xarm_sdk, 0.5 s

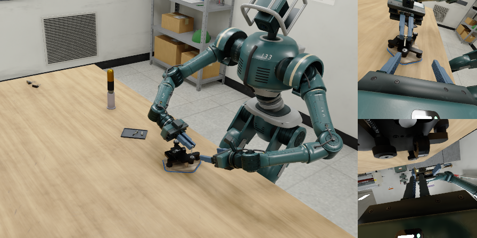R 507 66 115, -16 93 -32, -98 -18 -2, 11. L 463 141 98, 0 -93 -37, -100 0 0, 80. Base. Camera 1401 1041 948, -57 -67 -48, -78 62 6
right.set_servo_cartesian([507.3, 65.6, 115.3, -176.2, 71.0, -76.0])
right.set_gripper_position(82)
left.set_servo_cartesian([462.6, 140.6, 98.2, 179.7, -68.1, -89.5])
left.set_gripper_position(621)
base.move(0.0, 0.0, 0.0)

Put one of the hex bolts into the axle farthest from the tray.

right.set_servo_cartesian([507.3, 68.3, 107.7, -175.5, 71.5, -75.6])
right.set_gripper_position(0)
left.set_servo_cartesian([462.6, 140.4, 98.3, 179.7, -68.1, -89.5])
base.move(-0.1, -0.1, 0.0)
